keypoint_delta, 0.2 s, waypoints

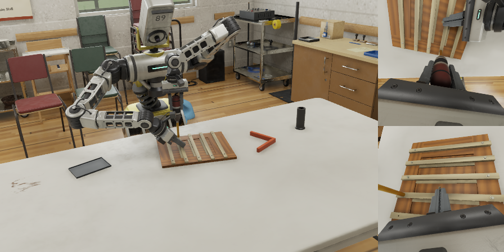R -67 702 1442, 66 70 28, 39 0 -92, 2. L -85 568 1548, 0 100 -1, -99 0 -14, 36. Base. Camera 734, -2 39 92, 100 5 0

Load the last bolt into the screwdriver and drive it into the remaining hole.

R500504499500501496496501504 L501503500534500505463501495 B500500500
